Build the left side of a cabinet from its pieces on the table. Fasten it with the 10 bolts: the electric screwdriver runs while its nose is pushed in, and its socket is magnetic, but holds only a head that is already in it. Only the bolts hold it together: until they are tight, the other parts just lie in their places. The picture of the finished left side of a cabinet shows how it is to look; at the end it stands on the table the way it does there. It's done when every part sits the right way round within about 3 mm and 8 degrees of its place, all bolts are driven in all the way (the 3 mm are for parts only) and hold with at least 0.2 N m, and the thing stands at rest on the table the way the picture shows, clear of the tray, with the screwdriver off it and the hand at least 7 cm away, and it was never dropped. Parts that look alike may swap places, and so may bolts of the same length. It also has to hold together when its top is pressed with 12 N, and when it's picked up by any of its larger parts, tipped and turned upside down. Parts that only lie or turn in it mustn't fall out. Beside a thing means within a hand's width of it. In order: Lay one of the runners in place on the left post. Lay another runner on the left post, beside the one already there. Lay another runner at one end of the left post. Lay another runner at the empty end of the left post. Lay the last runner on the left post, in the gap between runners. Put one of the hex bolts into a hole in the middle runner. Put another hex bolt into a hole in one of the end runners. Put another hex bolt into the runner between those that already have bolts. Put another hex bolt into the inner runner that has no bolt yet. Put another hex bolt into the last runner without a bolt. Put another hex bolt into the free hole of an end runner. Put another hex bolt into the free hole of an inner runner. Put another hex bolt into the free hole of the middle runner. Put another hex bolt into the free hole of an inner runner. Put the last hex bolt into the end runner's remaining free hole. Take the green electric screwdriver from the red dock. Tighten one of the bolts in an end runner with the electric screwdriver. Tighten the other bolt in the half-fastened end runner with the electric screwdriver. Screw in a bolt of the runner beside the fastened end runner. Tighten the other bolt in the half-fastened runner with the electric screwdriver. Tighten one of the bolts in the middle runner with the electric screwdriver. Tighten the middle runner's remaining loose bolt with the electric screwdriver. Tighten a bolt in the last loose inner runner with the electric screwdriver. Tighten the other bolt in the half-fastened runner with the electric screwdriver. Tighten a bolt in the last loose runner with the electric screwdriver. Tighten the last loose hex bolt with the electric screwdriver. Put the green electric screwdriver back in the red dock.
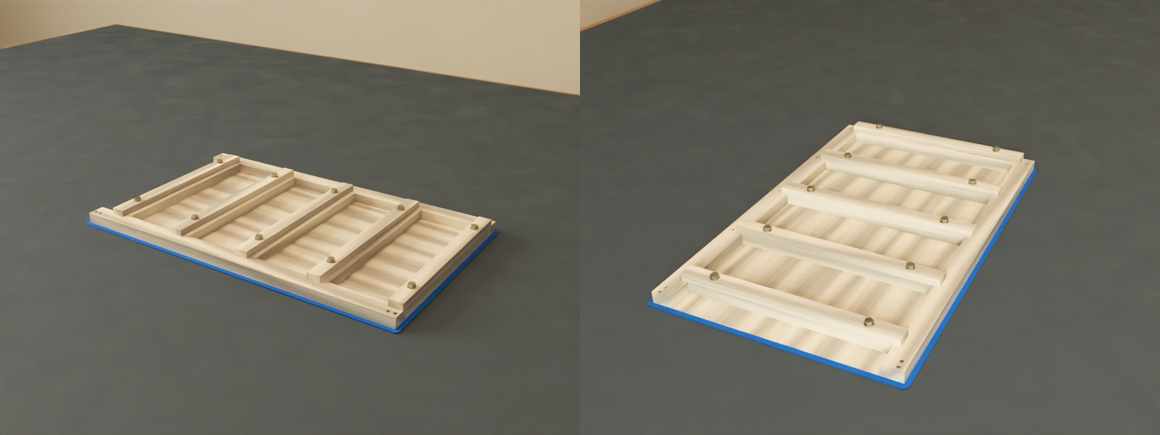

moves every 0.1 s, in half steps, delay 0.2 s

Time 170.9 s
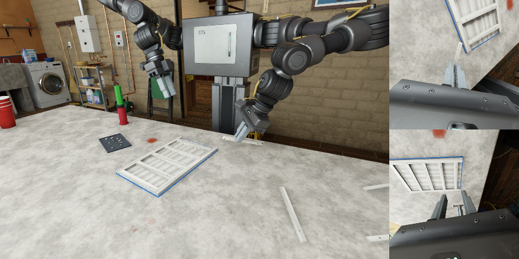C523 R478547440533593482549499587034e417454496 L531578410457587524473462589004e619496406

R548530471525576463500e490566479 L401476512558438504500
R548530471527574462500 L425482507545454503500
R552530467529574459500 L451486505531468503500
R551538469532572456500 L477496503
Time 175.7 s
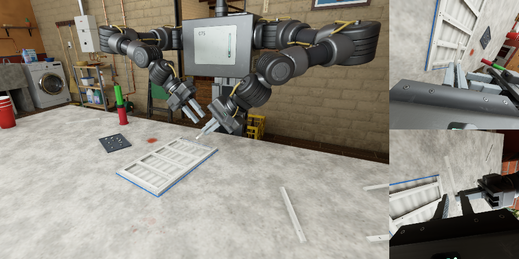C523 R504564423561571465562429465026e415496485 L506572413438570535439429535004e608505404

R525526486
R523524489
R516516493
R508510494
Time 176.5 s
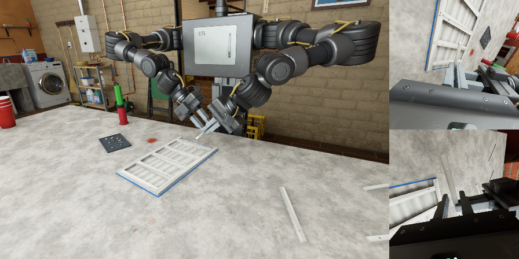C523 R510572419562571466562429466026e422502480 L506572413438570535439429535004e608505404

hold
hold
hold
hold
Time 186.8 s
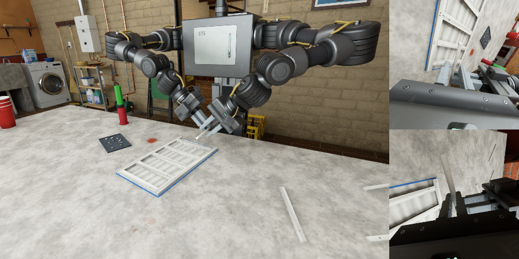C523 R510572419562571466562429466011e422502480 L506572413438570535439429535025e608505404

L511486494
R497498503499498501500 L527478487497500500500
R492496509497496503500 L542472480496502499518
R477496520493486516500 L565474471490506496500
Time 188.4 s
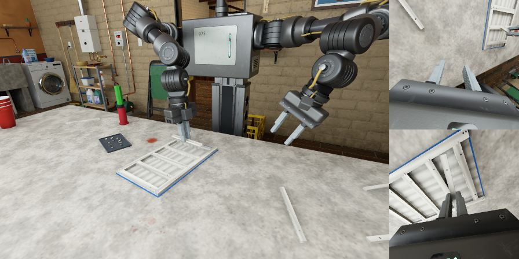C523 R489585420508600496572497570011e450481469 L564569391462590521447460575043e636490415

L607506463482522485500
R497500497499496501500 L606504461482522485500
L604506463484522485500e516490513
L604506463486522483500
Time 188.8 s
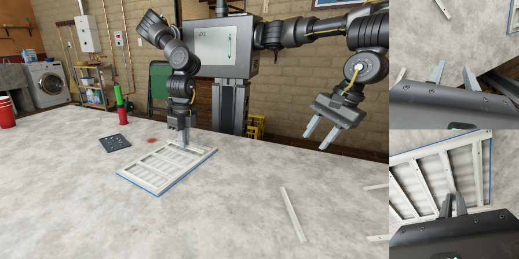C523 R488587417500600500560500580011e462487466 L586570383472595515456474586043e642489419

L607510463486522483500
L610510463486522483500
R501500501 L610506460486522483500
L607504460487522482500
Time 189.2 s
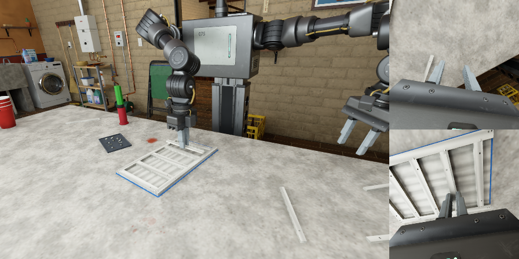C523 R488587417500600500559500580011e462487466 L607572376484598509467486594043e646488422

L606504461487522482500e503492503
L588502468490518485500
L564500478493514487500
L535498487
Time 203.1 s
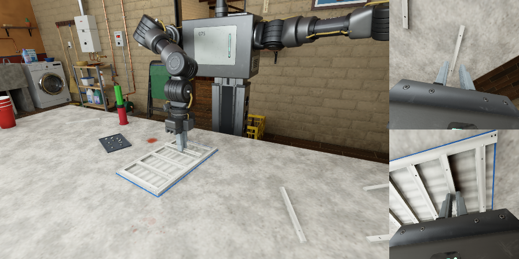C523 R486592419500600500560500580011e459491466 L634581366500600500485500599025e647490422

R500506500 L494546503
L497536500
R499504499 L499526499
L500522500
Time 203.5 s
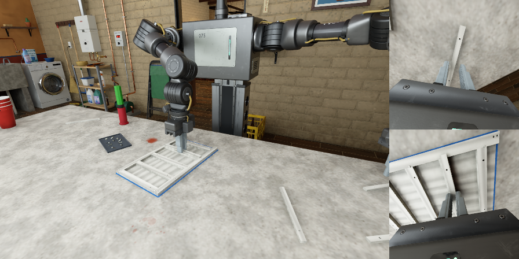C523 R485593419500600501560499580011e458495466 L633592367500600500485500599025e646495421

L500514500
hold
L499502499
L499500499499500499474
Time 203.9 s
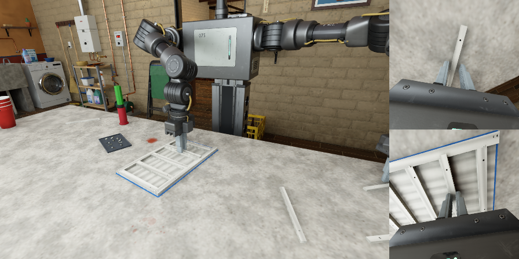C523 R485593419500600501560499580011e458495466 L633596367500600500485500599025e645497420

hold
L500500500500500500500
hold
hold
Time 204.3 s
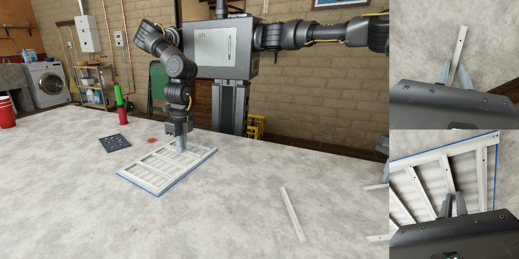C523 R485593419500600501560499580011e458495466 L633596367500600499485501599014e645497420

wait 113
R499502499500500500515
hold
hold
hold
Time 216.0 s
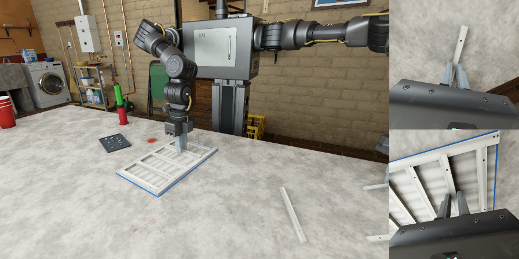C523 R485593419500600501560499580023e458495466 L633596367500600500485500599010e645497420

hold
R499494501 L499496501
R499486501 L497486500
R500474500500508497500 L490474504500496503500
R504466501499522493508 L477464511500492508500e518498515
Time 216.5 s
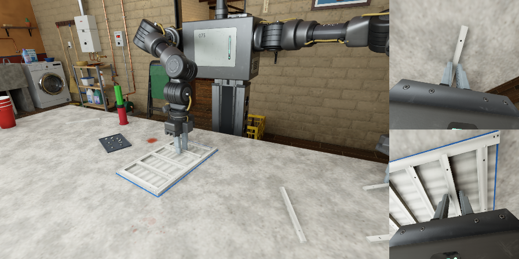C523 R485593419500600501560499580026e458495466 L633595367500600500485500599010e645497420

R507466501500542483500 L452464523503486517500
R509474503503562477500 L427470534504478527500
R510482501508578472500 L405476542506472534500
R510484501513584467500 L396476543510468538500
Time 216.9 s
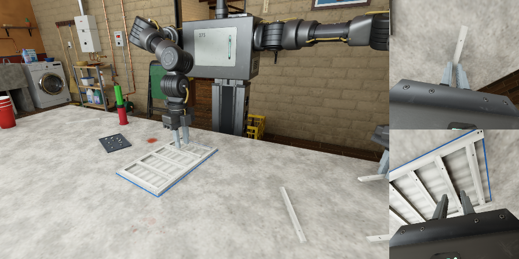C523 R486587419507600500575494566033e453492467 L626589370492600500479498598010e648497423

R511484503517584466500 L389476544513468541500
R511484503521584465500 L384476546516468541500
R513484501527584464500 L386476547516468541500
R510482501532582464500 L389476547519470541500
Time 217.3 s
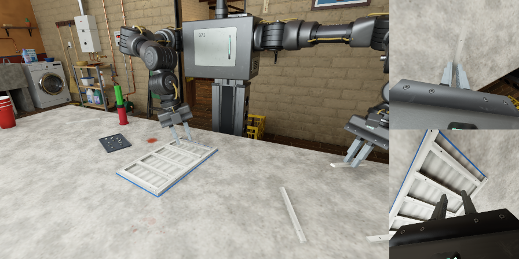C523 R488583419529596499595472514034e440498471 L605584378467594502460484590010e654498428

R513482501537578466500 L391476547520472539500
R513480501541576464500 L391478547521472541500
R511480500545574463500 L391478547524472541500
R508480500548570463500 L391474547526474539500
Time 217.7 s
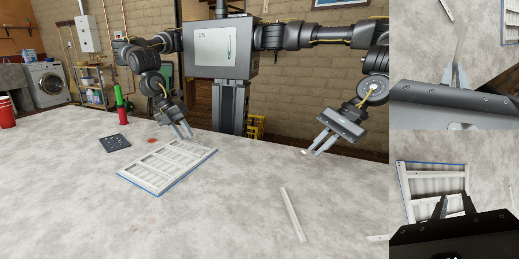C523 R491580420550587497577454455034e430508476 L583579387443582504450461577010e658500432

R510480501552568464500 L390472546527476541500e496508496
R509480503558564464500 L391472544529478539500
R510480501561560464500 L393472543530480538500
R510482501563556461500 L393472546531482539500
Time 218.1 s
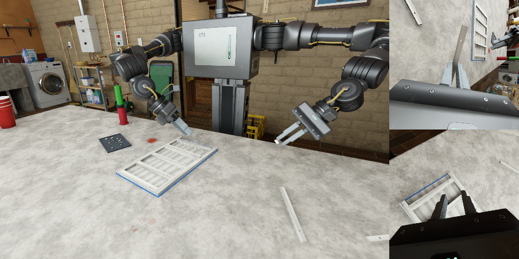C523 R493576420568573495532464412034e425518480 L561574397423563506452436559010e659503433

R508478500566552461500 L391470547533484541500e469528469
R508478500569548461500e494540514 L391470547534486539500
R508478500573544463500 L391468544534488539500
R508478500576540463500e500526511 L393468546536490538500
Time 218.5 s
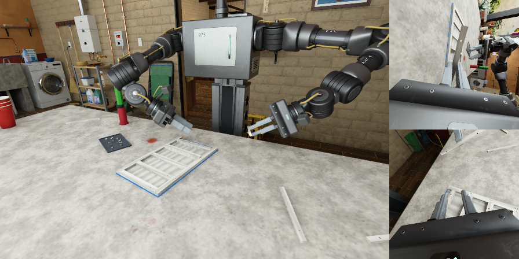C523 R495572420583555494490504401034e424527484 L540569406409540507466414537010e654507429

R509480503576534463500 L400470544534492537500
R507478501578532461500e507532510 L405470544534494537500
R506476503582526460500e510528510 L422476536528496531500
R506476503582522460500e509524508 L445486527521496521500
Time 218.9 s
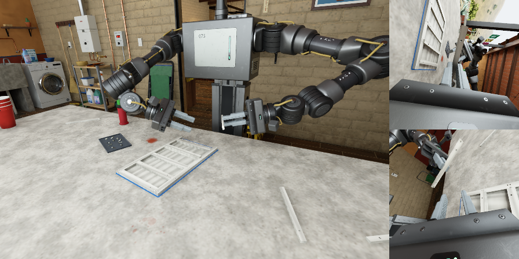C523 R497567420593535494473557423034e424534486 L519562415401514508487402513010e643516421

R506478503582516463500 L469492514513498513500
R507476501578512464500e514522503 L487496507
R506482503566506470500
R504488501548502477500
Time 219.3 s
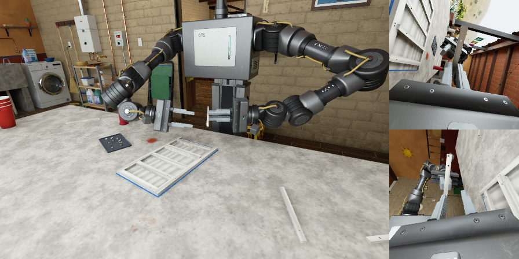C523 R498562420599513493486594470034e427539488 L509559419400500507500400500010e633525417

R501492501527500487500
R501498501511500494500
hold
hold
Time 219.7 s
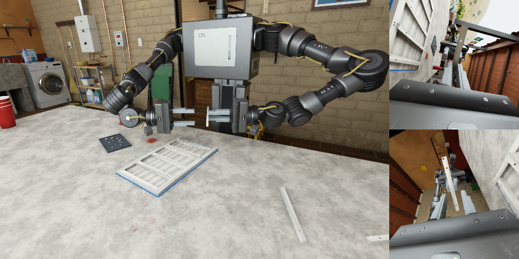C523 R498560420600501493499600500034e430541487 L509559419400499507501400500010e633526417

hold
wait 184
R492498500 L497500500493500499500
R477496500e479492507 L493504499482500496500
R452490497494500506500 L486508497460502492500
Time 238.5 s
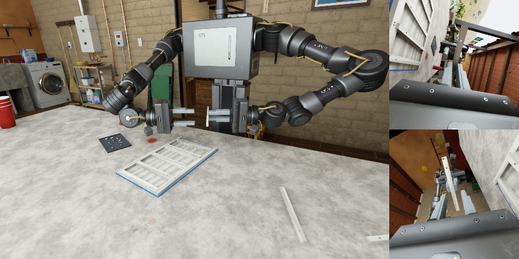C523 R498560420600501493499600500034e430542487 L509559419400500507500400500010e633526417

R429482492486500511510 L480514497438504486500
R414468482480500517500 L477514494424508483500e477470480
R408458476475498523500e469390480 L477518494418510481500
R404452469472496526500 L477518492414514479500
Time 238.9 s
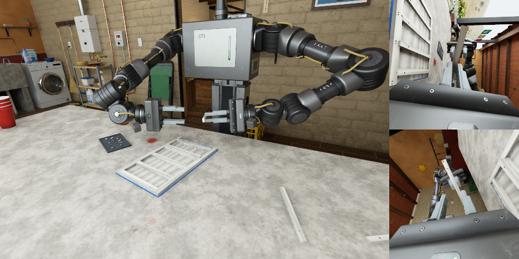C523 R488558419600505493494600494034e424536487 L506561419401508508495405532010e631524416

R406454469470494527500 L477518494414518479500
R406454469472494528500 L477518494415522481500
R405454471472494528500 L476516496416526479500
R407458478472492528500 L475516494416530479500e455460475
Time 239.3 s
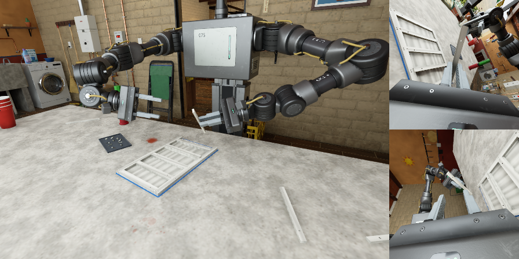C523 R469549414597521493478594475044e420513483 L501565418404526508491441580010e626518411

R414466491473488527500 L476516493419532479500
R419482516473488527500 L477516492421536481500
R428502547473488527500 L479516493422540479500e445454479
R431518575473486527500 L477516494422544479500
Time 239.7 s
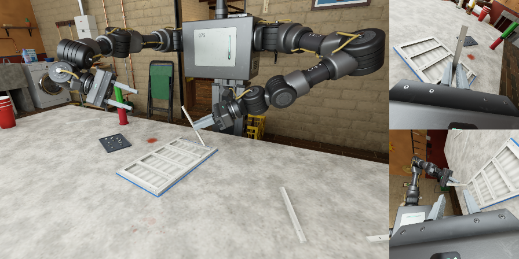C523 R450541410592539494463582456044e422498480 L497568416410543507506495600010e617511407

R430526591473484527500 L475516494425546479500
R431532595476482527500 L476516493428550479500e431450485
R437534595476482527500 L479516493431552479500
R440534592478480528500 L482516493433556479500
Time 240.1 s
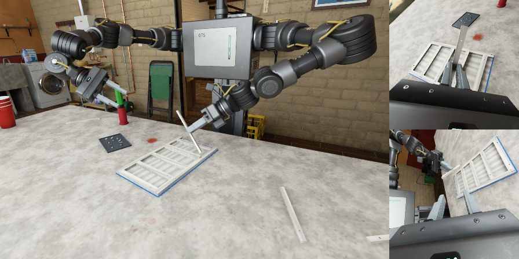C523 R436544425584554493454564438044e407489493 L492572415419558507537542583010e606503403

R434532592478480528500 L483518494435558478500
R433530591479478527500 L482514493438562478500e431466499
R431530589480478526500 L482514493440564478500
R433528588482476527500e475474565 L479514493445566479500
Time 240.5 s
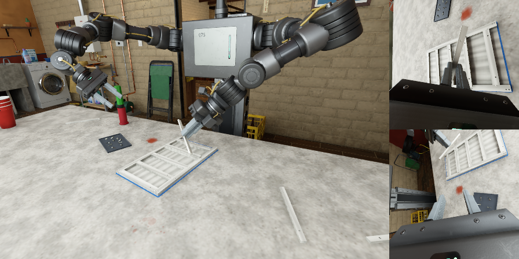C523 R423551444573568494454543423044e395482509 L488576414431572506569563535010e592493401

R431528589482476527500e475486568 L480516492448570479500e429476509
R433528594483474528500e474498569 L480514492449572478500
R434524592485474527500e472504571 L482512493452574478500e427478515
R435526594486474526500e474514572 L482514493455576478500
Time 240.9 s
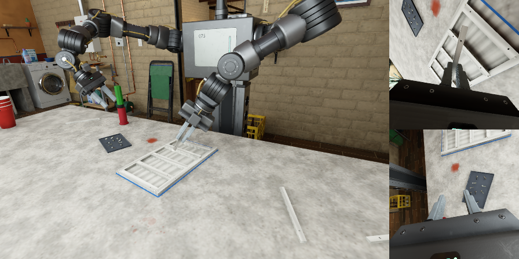C523 R410557462561579495461524411044e389477524 L484579412445583505580554475010e577488402

R433528594487472527500e475518574 L480514492460578478500e422482522
R428526587489472528500 L480514492463578478500e425490522
R424522580490472527500 L482514493467580476500
R417520570490470527500 L482514493472582478500e427500529
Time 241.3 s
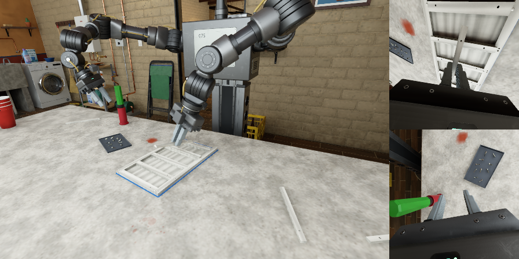C523 R396563481546589496475509403044e384479539 L480582410461592503559528424010e562483406

R407522566492470526500 L480512492474584478500e428508530
R399520560493470527500e495512534 L482512493479584476500e428512533
R396518557493470527500 L482510493481586476500e424512540
R399516557496470527500 L482512493484584476500e425520541
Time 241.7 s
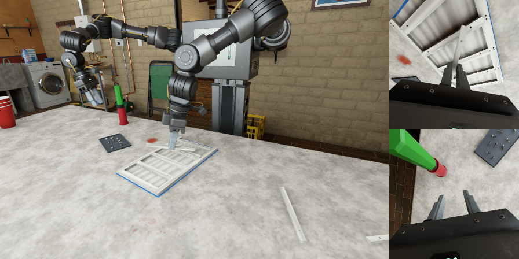C523 R379567495530595498495499400044e382478549 L477584409478597503509505401010e548483411

R397514556496470527500e497508525 L482510493489580477500e428524544
R400512553497470525500 L486506494493566482500e439524539
R406516556500470525500e496520524 L491506497497548486500
R421510543500476523500 L494502497499528493500e476514519
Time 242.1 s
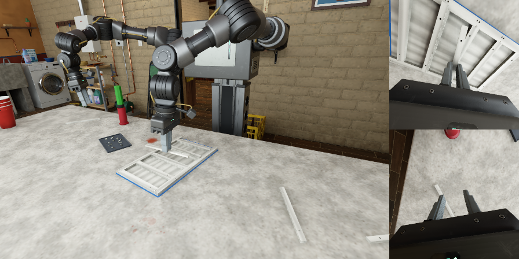C523 R359570507513599499516497401044e381480555 L473587408495600501454498411010e533487420

R444508531502484516500 L499502499499512496500
R468500516500490508500
R487498504
hold
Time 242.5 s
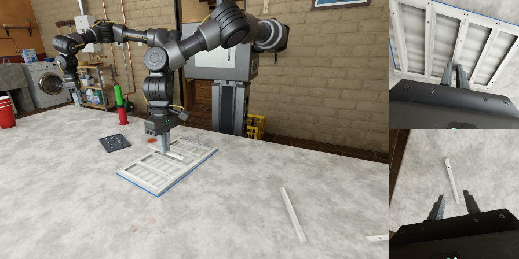C523 R344573515501600500532500405044e381484559 L472587407500600500439500420010e527490424

hold
hold
hold
hold
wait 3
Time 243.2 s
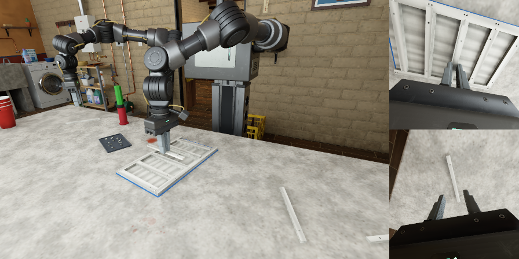C523 R343573515500600500533500405044e381484560 L472587407500600500440500420010e526490424

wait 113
R500502500500500500482 L504504499
R501512501 L508510497
R503526500e497522503 L513518493
R504544501 L515524490
R504558501e493544501 L513524490
R503562500 L507516493e508520491
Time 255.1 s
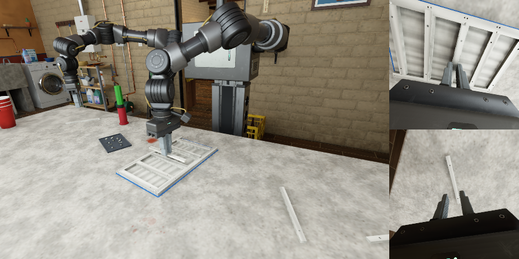C523 R344576515500600500533500405026e380485560 L474590406500600500440500420010e527491423

R501560501 L503510497
R501552501 L503510500
R501536499 L500502500
R501532499 L500504500
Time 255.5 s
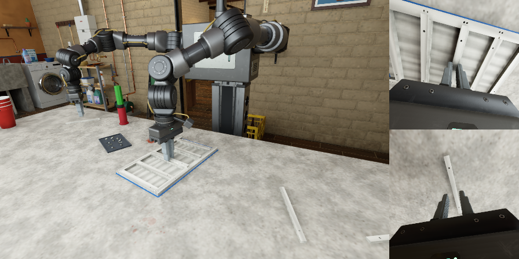C523 R344589516500600501533500405026e379495559 L475593405500600500440500420010e529495422

R500526500
R500520500
R500512500
hold
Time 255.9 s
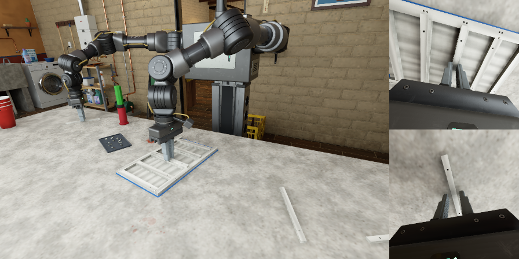C523 R344595516500600500533500405026e379498558 L475593405500600500440500420010e529495422

hold
R500500500500500500474
hold
hold
hold
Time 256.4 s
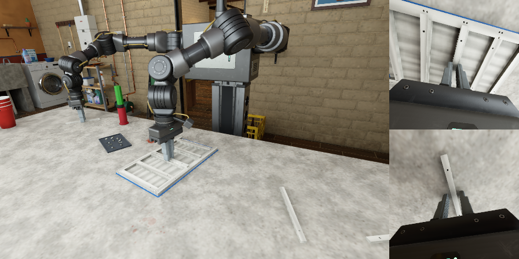C523 R344596516500600500533500405026e379499558 L475593405500600500440500420010e529495422

hold
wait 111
L500502500500500500515
hold
hold
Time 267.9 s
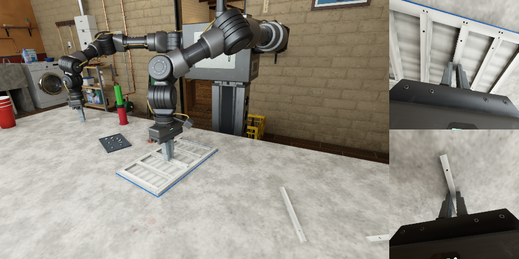C523 R344596516500600500533500405011e379499558 L475593405500600500440500420010e529495422

L500500500
R500498500 L500496500
R500490500 L500490500
R504480499500498500500 L501482501499498501500
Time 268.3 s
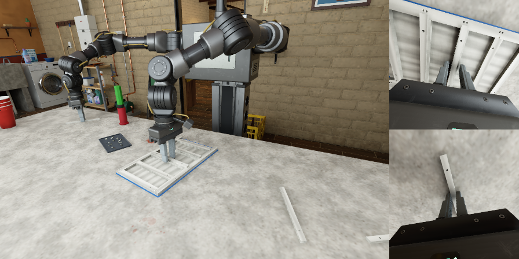C523 R344596516500600500533500405011e379499558 L475593405500600500440500420025e529495422

R514468489500490497500e500496503 L506470503500490508500
R527462473499476490500 L510464504502476518508
R549464450497454483500 L520464506506458531500
R569472433494436477500 L526470508513444541500
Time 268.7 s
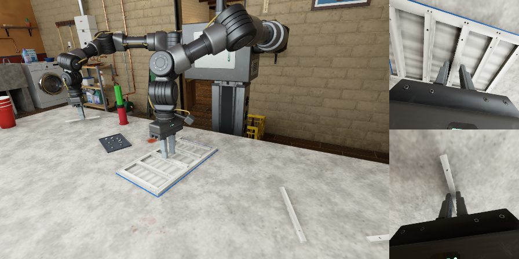C523 R346591514501600500537499407011e379498558 L475589406497600500443498418025e531492421

R580476422489426475500 L528472508520434548500
R584478420484424473500 L528472508527432552500
R586478419480422472500 L528470511533432552500
R587478417477422472500 L528470511538436552500
